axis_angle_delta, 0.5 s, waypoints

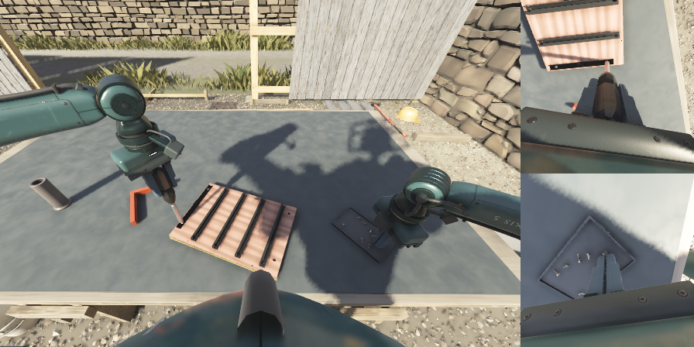R 366 -314 28, -1 1 -100, -100 -9 0, 2. L 427 226 172, -1 -1 -100, -78 63 0, 30. Base. Head 0 43. Camera 112 0 507, 73 0 -68, 0 -100 0

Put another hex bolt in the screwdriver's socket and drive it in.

right position: 0.5 4.8 2.1; rotation: 0.22 0.03 0.97 25.7; gripper: 0.0
left position: 0.0 0.0 -0.7; rotation: -0.45 -0.88 0.12 0.1; gripper: 0.0
base: 0.0 0.0 0.0
head: -0.1 0.0
